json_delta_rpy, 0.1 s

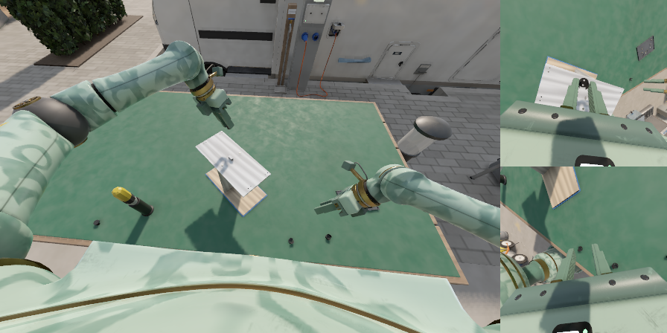R 313 -204 161, -1 51 -86, 62 -67 -40, 31. L 536 124 280, 0 -39 -92, -52 -78 33, 19. Base. Head 5 57. Camera 112 7 676, 54 5 -84, 9 -100 0

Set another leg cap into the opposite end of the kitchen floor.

{"right": {"position": {"x": -10.4, "y": -12.6, "z": -15.7}, "rotation": {"roll": -5.5, "pitch": -1.2, "yaw": 3.4}}, "left": {"position": {"x": 7.7, "y": 9.1, "z": -4.0}, "rotation": {"roll": 5.0, "pitch": -0.3, "yaw": -2.3}, "grip": 0.00}}
